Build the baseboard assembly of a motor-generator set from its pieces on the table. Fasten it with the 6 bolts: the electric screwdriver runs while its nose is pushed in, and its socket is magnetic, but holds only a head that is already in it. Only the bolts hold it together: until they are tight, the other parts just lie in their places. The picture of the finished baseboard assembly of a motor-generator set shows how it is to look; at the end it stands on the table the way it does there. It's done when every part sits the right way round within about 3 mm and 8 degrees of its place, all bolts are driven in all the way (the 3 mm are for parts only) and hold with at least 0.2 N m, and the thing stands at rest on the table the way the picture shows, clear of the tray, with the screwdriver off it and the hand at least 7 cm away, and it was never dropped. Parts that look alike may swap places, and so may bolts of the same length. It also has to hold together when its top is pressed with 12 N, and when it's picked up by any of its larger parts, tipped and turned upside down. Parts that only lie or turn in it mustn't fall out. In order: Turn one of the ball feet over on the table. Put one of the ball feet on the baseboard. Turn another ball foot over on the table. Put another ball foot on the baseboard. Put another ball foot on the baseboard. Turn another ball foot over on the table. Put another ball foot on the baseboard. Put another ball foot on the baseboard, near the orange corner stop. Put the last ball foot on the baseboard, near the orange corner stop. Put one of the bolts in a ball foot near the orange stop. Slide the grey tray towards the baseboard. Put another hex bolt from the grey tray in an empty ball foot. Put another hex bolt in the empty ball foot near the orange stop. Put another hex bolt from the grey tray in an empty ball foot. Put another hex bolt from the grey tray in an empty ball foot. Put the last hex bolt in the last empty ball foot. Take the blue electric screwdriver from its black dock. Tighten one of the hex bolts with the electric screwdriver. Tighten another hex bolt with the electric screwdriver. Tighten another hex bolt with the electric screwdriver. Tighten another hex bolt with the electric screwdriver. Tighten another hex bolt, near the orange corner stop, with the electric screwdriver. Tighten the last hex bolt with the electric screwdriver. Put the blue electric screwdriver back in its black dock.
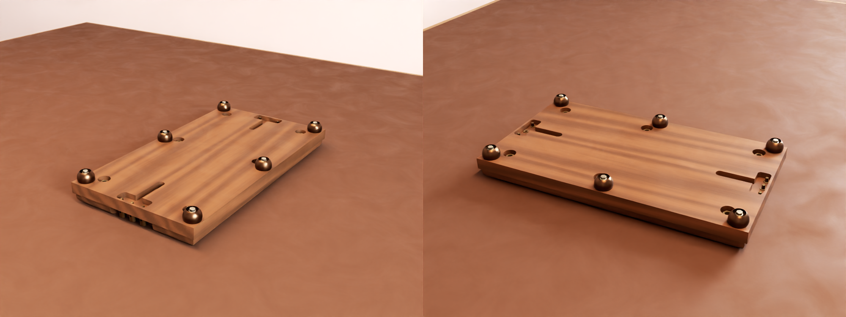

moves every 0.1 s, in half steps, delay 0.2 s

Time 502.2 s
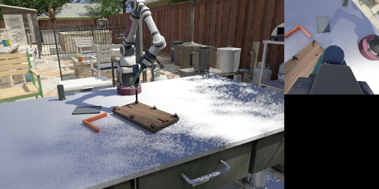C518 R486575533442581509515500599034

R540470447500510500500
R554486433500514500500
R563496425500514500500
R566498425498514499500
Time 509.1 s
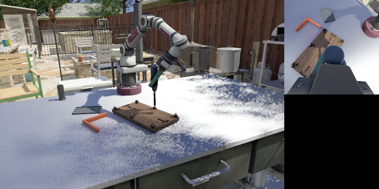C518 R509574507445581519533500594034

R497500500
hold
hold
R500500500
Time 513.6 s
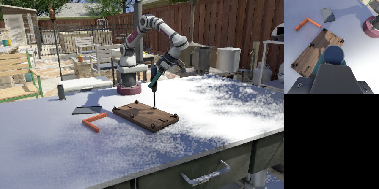C518 R509575507445581519533500594034

hold
hold
hold
hold
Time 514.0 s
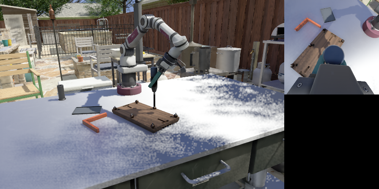C518 R509575507445581519533500594034

hold
hold
hold
R500502500
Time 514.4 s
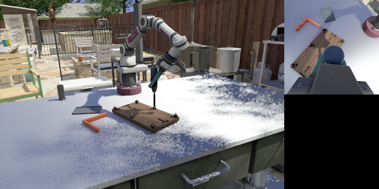C518 R509575507445581519533500594034

R500504500
R500508500
R500508500
hold
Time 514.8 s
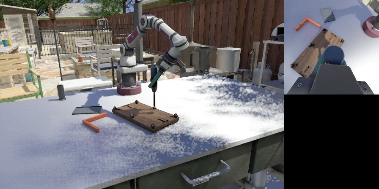C518 R509575507445581519533500594034

R499506502
hold
hold
hold
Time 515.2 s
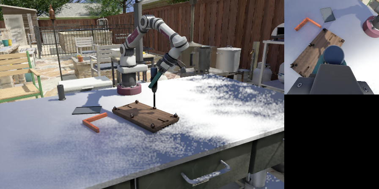C518 R509576507445581519533500594034

R500506500
hold
hold
hold
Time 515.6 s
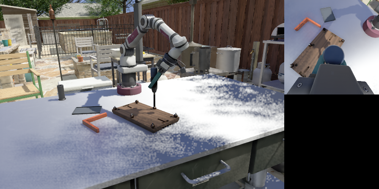C518 R509576507445581519533500594034

hold
R500506500
hold
hold
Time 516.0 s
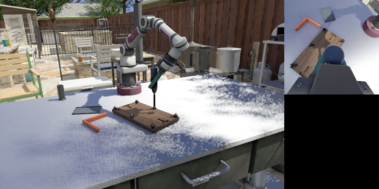C518 R509576507445581519533500594034

hold
R499506502
hold
hold
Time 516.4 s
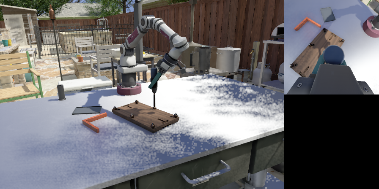C518 R509576507445581519533500594034

R500506500
hold
hold
hold
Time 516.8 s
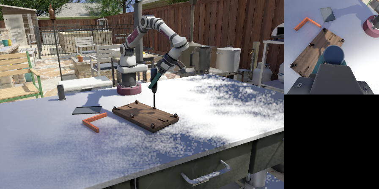C518 R509576507445581519533500594034

hold
R498506499
hold
hold
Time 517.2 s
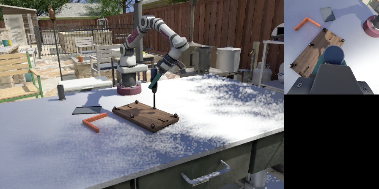C518 R509576507445581519533500594034

R500506500
hold
hold
hold
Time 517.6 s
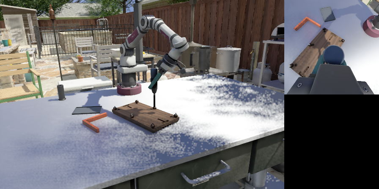C518 R509576507445581519533500594034

hold
R500506500
hold
hold
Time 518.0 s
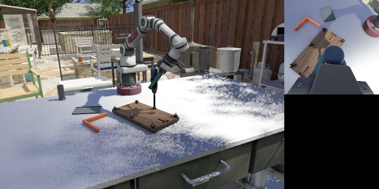C518 R509576507445581519533500594034

hold
hold
R499506502
hold
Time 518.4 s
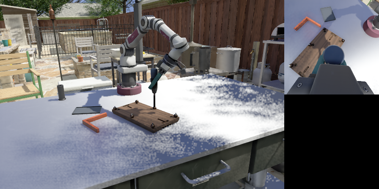C518 R509577507445581519532500595034

hold
R500502500
R500498500
hold
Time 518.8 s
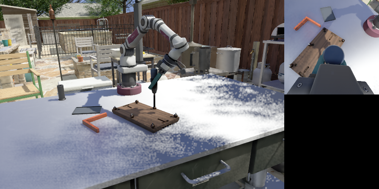C518 R509577507445581519533500594034

R498500499
R498500499
hold
R500500500
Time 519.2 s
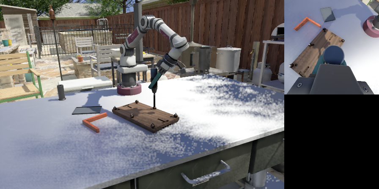C518 R509576507445581519533500594034

hold
hold
hold
hold
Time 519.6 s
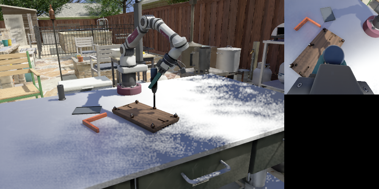C518 R509576507445581519533500594034

hold
hold
hold
hold
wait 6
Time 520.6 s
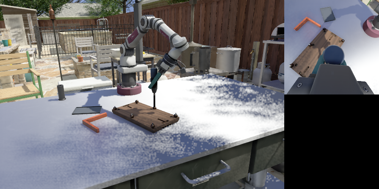C518 R509576507445581519533500594034

hold
hold
hold
hold
hold
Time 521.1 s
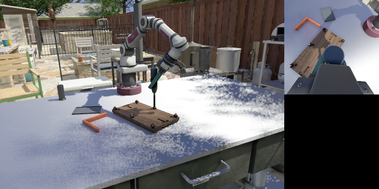C518 R509576507445581519533500594034

hold
hold
hold
hold
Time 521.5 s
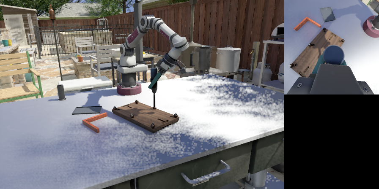C518 R509576507445581519533500594034

hold
hold
hold
hold
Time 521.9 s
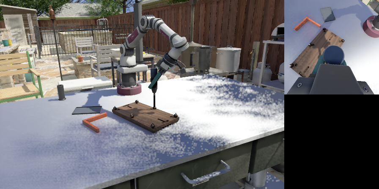C518 R509576507445581519533500594034

hold
hold
hold
hold
hold
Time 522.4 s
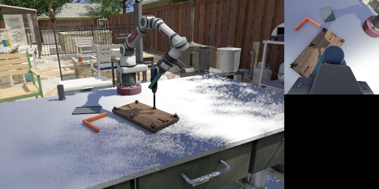C518 R509576507445581519533500594034

hold
hold
hold
hold
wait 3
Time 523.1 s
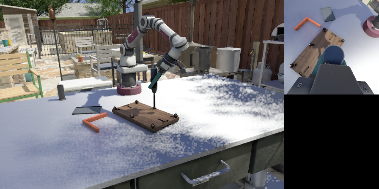C518 R509576507445581519533500594034

hold
hold
hold
hold
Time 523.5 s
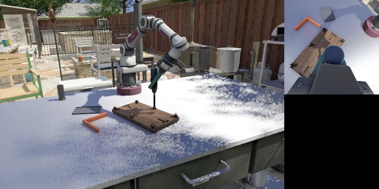C518 R509576507445581519533500594034

hold
hold
hold
hold
